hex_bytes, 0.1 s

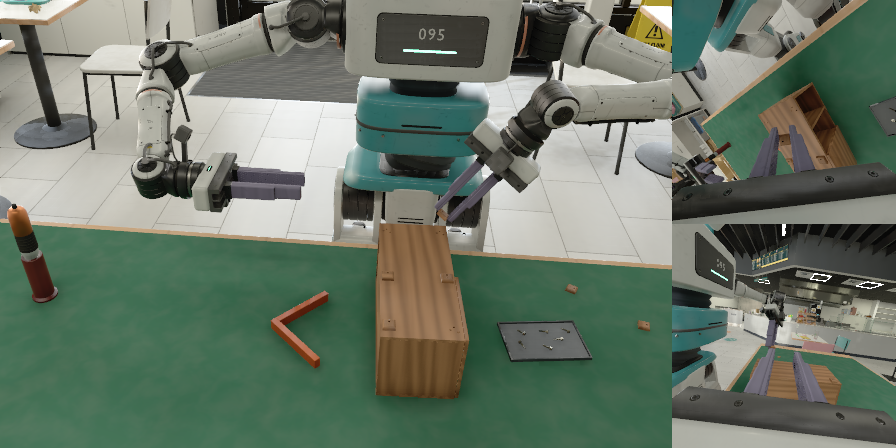R -63 545 900, 100 0 -10, -10 0 -100, 34. L 213 606 924, -56 83 6, 74 53 -42, 20. Base. Camera 813, 1 57 82, 100 -1 0

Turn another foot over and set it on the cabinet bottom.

800800800800800800BCB82C7FE82974788499AEBC800800800
